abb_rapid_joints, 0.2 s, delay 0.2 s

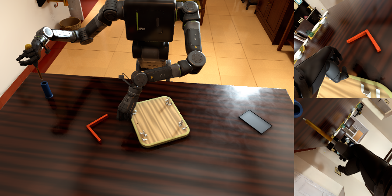R joints -20 43 55 106 85 -43 -124, 391 -643 289, 76 -65 -9, 64 76 -13, 20, tips 15 28 125, 23 63 126, 6 64 125, -10 37 73, -22 36 71. L joints 66 9 -80 77 41 -60 42, 541 -78 80, 0 0 -100, -87 50 0, 13, tips 17 -27 106, 17 -67 108, 6 -43 74, -10 -40 66, -21 -39 60. Torso joints 303. Base. Camera 1301 122 943, -73 -8 -68, -11 99 -1
T_ROB_R: MoveAbsJ [-20.4,42.8,55.1,105.5,85.4,-42.8,-124.1], vmax, fine, tool0;
T_ROB_R: g_MoveTo 20.5;
T_ROB_R: Set_thumb [14.9,28.4,124.7];
T_ROB_R: Set_index [23.4,63.5,125.6];
T_ROB_R: Set_middle [6.2,64.2,125.4];
T_ROB_R: Set_ring [-9.7,37.2,72.7];
T_ROB_R: Set_little [-21.6,36.4,70.7];
T_ROB_L: MoveAbsJ [66.5,9.5,-79.9,77.2,40.5,-60.2,41.9], vmax, fine, tool0;
T_ROB_L: g_MoveTo 12.5;
T_ROB_L: Set_thumb [17.2,-27.5,106.3];
T_ROB_L: Set_index [17.2,-66.9,107.9];
T_ROB_L: Set_middle [6.4,-43.2,74.1];
T_ROB_L: Set_ring [-9.8,-40.5,66.2];
T_ROB_L: Set_little [-21.1,-39.1,59.6];
Set_torso [303.4];
Set_base [0.0,0.0,0.0];

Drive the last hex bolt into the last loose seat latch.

T_ROB_R: MoveAbsJ [-20.6,43.0,55.2,105.5,85.3,-43.0,-123.7], vmax, fine, tool0;
T_ROB_R: g_MoveTo 7.8;
T_ROB_R: Set_thumb [15.5,38.1,122.4];
T_ROB_R: Set_index [22.7,58.7,124.6];
T_ROB_R: Set_middle [6.2,59.3,124.5];
T_ROB_R: Set_ring [-9.9,40.4,65.0];
T_ROB_R: Set_little [-21.5,38.7,59.0];
T_ROB_L: g_MoveTo 12.8;
T_ROB_L: Set_thumb [17.1,-27.7,106.7];
T_ROB_L: Set_index [17.1,-66.8,108.0];
T_ROB_L: Set_middle [6.3,-43.3,74.3];
T_ROB_L: Set_ring [-9.8,-40.5,66.3];
T_ROB_L: Set_little [-21.3,-39.5,59.0];
